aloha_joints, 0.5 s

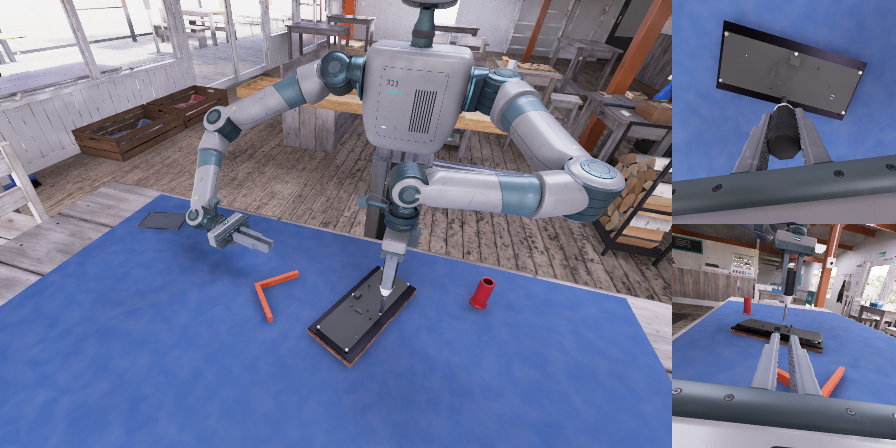R joints 32 64 -69 79 -3 68 -129, 503 -313 104, 18 98 -1, 98 -18 0, 14. L joints 81 23 -88 101 -99 90 -12, 576 48 167, 0 0 -100, -100 1 0, 32. Torso joints 739. Base. Camera 1121 57 726, -77 -20 -61, -29 96 4
[1.411, 0.394, -1.533, 1.770, -1.724, 1.574, -0.211, 0.25, 0.552, 1.121, -1.211, 1.382, -0.049, 1.192, -2.259, 0.11, 0.739, 0.000, 0.000, 0.000]

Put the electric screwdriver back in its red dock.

[1.471, 0.414, -1.494, 1.810, -1.653, 1.626, -0.227, 0.17, 0.551, 1.121, -1.211, 1.383, -0.049, 1.192, -2.260, 0.11, 0.739, 0.000, 0.000, 0.000]
